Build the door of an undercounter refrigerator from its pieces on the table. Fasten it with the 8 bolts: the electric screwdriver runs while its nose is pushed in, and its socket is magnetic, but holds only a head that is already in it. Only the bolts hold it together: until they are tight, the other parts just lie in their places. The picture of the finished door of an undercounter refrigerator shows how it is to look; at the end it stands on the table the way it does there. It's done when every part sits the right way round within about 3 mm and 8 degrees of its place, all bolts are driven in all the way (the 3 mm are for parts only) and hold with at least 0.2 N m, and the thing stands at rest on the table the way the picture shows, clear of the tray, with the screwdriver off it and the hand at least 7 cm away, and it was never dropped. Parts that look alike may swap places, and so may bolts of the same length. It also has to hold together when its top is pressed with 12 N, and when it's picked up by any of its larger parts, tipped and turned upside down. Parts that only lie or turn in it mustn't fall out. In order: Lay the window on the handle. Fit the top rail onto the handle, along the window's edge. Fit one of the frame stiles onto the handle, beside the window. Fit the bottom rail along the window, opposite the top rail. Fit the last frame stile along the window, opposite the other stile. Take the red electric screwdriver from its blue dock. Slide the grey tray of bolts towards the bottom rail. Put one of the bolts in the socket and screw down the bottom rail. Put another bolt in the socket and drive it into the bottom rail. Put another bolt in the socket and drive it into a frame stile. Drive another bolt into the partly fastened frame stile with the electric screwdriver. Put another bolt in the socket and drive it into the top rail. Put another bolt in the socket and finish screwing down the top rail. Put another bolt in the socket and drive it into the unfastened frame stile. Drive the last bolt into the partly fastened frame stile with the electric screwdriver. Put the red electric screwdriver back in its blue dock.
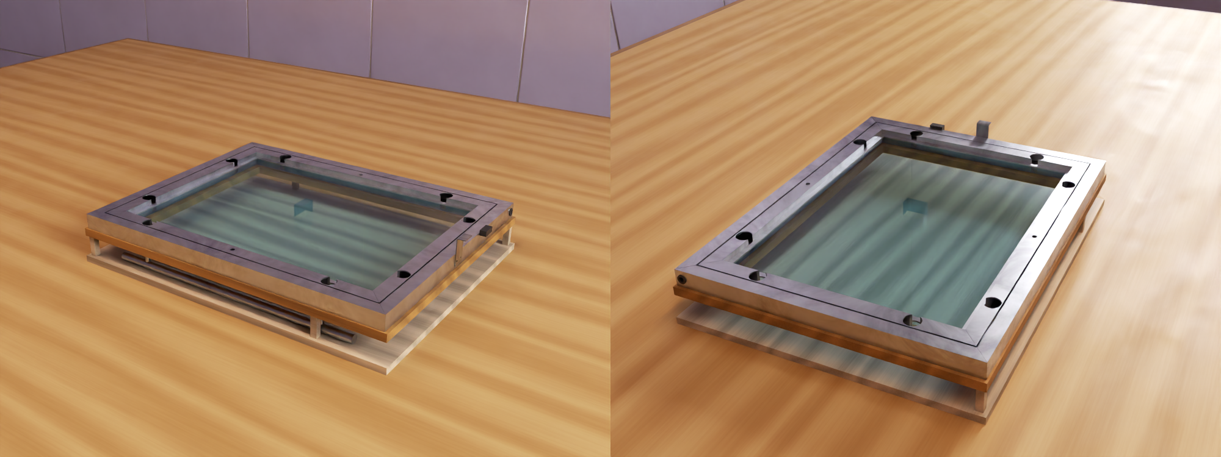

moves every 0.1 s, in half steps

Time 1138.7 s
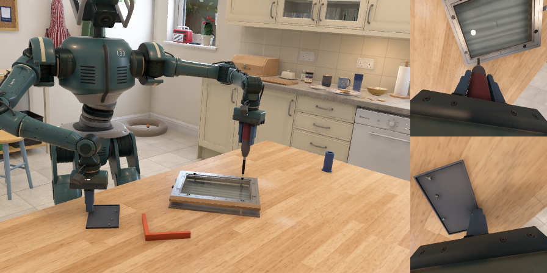C516 R415651540500600500401500486000e342577546 L542606607499600500417499556035e524551680

R510500502
R513500502
R513500502
R514500501
R511500501
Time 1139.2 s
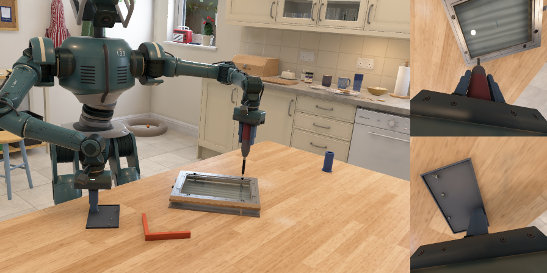C516 R418651541500600500401500486000e345578547 L542606607499600500417499556035e524551680

R510500502
R507500502
R506500500500500500514
R503494500500500500508
R500486503
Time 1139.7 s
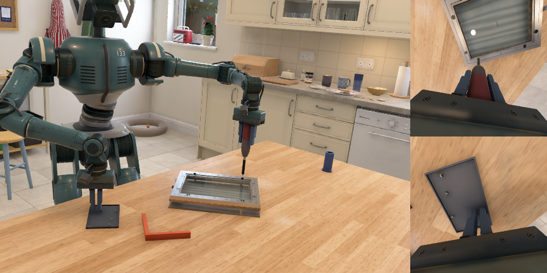C516 R420650541500600500401500486006e347578547 L543606607499600500417499556035e524551680

R503480513
R510478523
R514480528
R513484523
R506492513
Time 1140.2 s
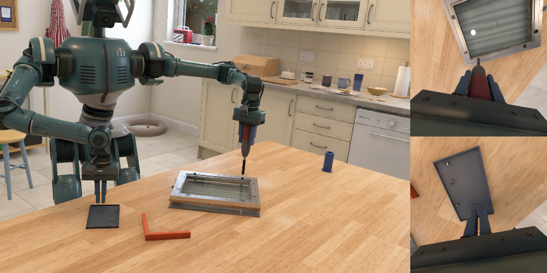C516 R422645546500600500401500486006e348576546 L543606607499600500417499556035e524551680

hold
R500500500
hold
hold
hold
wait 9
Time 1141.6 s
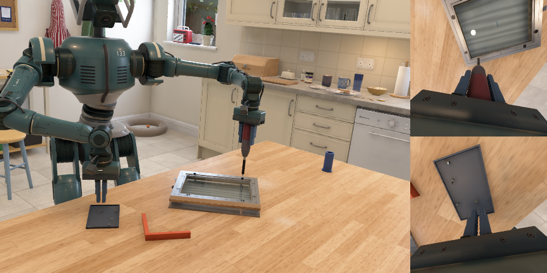C516 R422645546500600500401500486006e348576546 L542606607499600500417499556035e524551680

hold
hold
hold
hold
hold
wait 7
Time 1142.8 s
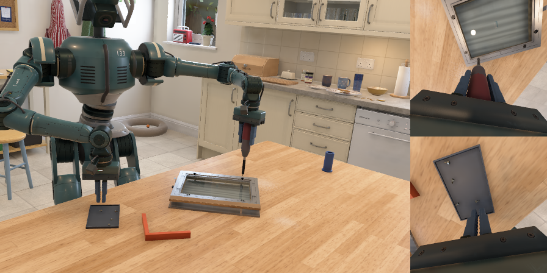C516 R422645546500600500401500486006e348576546 L542606607499600500417499556035e524551680

hold
hold
hold
hold
hold
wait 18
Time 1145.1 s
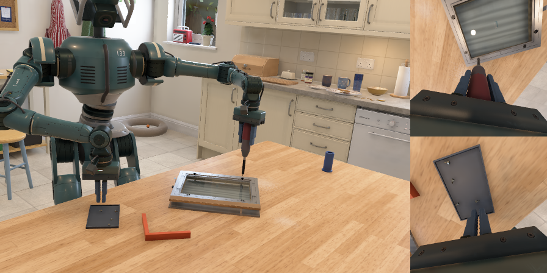C516 R422645546500600500401500486006e348576546 L542606607499600500417499556035e524551680

hold
hold
hold
hold
hold
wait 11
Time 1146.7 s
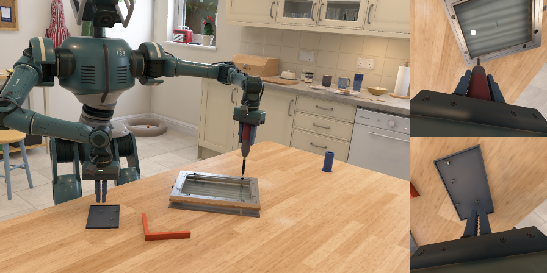C516 R422645546500600500401500486006e348576546 L542606607499600500417499556035e524551680

hold
hold
hold
hold
hold
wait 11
